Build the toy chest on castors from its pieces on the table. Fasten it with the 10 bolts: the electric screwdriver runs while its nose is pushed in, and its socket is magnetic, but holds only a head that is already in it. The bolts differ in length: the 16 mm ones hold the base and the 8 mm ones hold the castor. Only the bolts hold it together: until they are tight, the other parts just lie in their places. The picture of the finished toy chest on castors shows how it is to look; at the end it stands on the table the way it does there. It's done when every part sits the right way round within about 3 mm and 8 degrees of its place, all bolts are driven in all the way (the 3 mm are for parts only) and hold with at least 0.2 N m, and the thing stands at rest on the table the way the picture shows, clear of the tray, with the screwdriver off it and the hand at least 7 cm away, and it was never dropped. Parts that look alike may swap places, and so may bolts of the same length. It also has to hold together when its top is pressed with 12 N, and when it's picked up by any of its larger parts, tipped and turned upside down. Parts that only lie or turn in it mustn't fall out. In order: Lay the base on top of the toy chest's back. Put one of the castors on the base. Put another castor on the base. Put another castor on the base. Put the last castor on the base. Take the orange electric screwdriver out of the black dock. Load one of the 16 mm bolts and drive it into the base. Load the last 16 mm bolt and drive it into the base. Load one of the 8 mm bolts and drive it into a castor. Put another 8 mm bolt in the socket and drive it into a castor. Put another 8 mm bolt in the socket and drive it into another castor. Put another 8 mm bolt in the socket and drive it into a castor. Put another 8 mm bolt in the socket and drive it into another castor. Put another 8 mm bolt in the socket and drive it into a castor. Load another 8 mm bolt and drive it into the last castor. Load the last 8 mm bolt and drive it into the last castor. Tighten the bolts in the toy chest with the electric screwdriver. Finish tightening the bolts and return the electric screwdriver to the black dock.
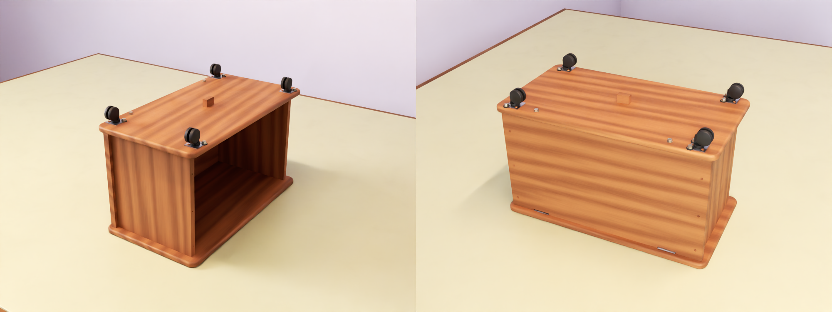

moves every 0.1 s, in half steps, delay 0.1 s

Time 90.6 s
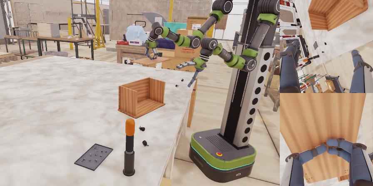C522 R528581634513599489575483436000t500493627i512509631m488509631e610547665 L572584539424559474556581520126t500575645i512426647m488426647e681569579

B523524524
B532534534
B537542541
B540546544
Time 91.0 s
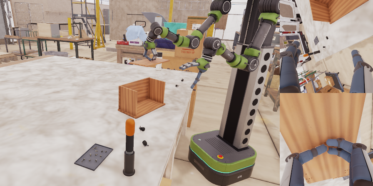C522 R524581615513598488578482441000t500493627i512509631m488509631e604546648 L574583523426559468554581523126t500575645i512426647m488426647e680568566

B539545543
B536540539
B529532532
B520522522
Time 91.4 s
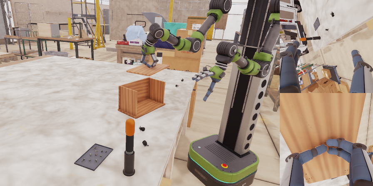C522 R521581566515599492585483451000t500493627i512509631m488509631e597547612 L582585481430560460551580531126t500575645i512426647m488426647e682569540

B509510511
hold
hold
hold
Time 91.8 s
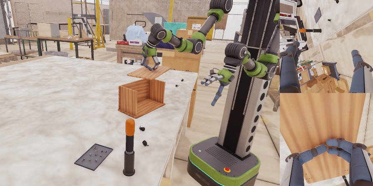C522 R522581552515599492587483454000t500493627i512509631m488509631e595547601 L586584469432559457550580533126t500575645i512426647m488426647e683569532

hold
hold
hold
hold
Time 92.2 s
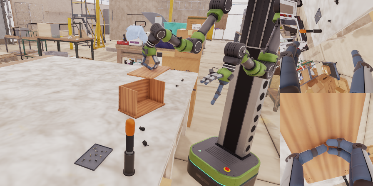C522 R522581553515599492587483454000t500493627i512509631m488509631e595546601 L586584470432559457550581532126t500575645i512426647m488426647e683568532

hold
hold
hold
hold
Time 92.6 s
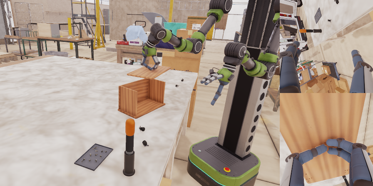C522 R522581553515599492587483454000t500493627i512509631m488509631e595547600 L586584470432559457550581532126t500575645i512426647m488426647e683568532

hold
hold
R502498502
R499506504500504500500
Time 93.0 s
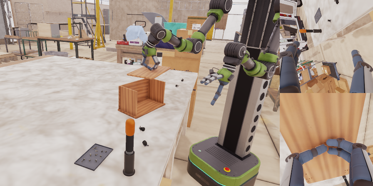C522 R522581553515599492587483454000t500493627i512509631m488509631e595547600 L586584470432559457550581532126t500575645i512426647m488426647e683568532

R493518505500510500500
R483538503500520500500
R474554499500528500500
R469568500500532500500
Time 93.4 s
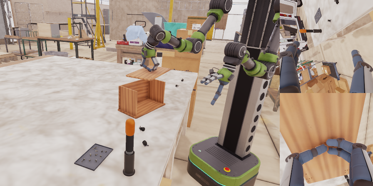C522 R520584553515598491585483450000t500493627i512509631m488509631e594546600 L586584470432559457550581532126t500575645i512426647m488426647e683568532

R469568502500530502500
R481556502500520502500
R490538500
R498522500
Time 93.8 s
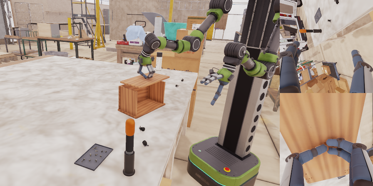C522 R515596553513598489575483436000t500493627i512509631m488509631e591543600 L586584470432559457550581532126t500575645i512426647m488426647e683568532

R500512500
hold
hold
hold
